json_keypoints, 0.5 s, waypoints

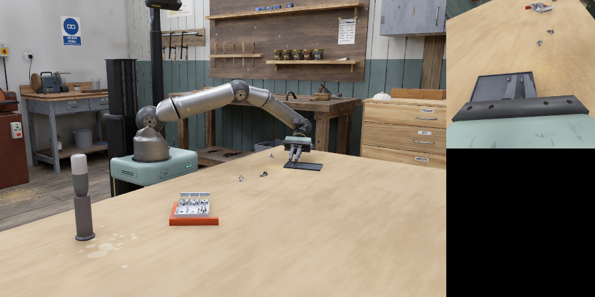R 513 354 31, 25 -85 -47, -96 -28 0, 14. Base. Camera 1265 -1087 430, -60 77 -22, 79 61 0
{"arm": {"points": [483.3, 455.5, 87.9, 529.5, 358.7, 31.4, 497.3, 349.2, 31.4]}, "base": [0.0, 0.0, 0.000]}

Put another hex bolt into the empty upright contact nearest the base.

{"arm": {"points": [484.4, 446.6, 71.9, 532.0, 350.5, 15.5, 500.0, 340.5, 15.5]}, "base": [0.0, -0.2, 0.000]}
